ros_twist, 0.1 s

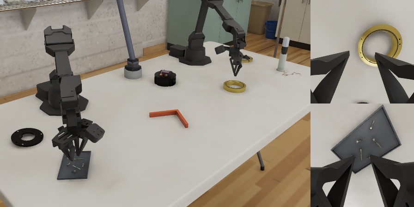R 494 -685 51, -2 1 -100, -29 96 2, 30. L 450 315 71, 1 0 -100, 64 -77 1, 50. Camera 1310 -1138 703, -63 63 -45, 70 71 2

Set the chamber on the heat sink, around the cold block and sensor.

right_twist: {linear: {x: 0.000, y: 0.000, z: 0.000}, angular: {x: 0.00, y: 0.00, z: 0.00}}
right_gripper: {position: 0.031}
left_twist: {linear: {x: -0.002, y: 0.006, z: -0.020}, angular: {x: 0.01, y: -0.01, z: 0.06}}
left_gripper: {position: 0.050}
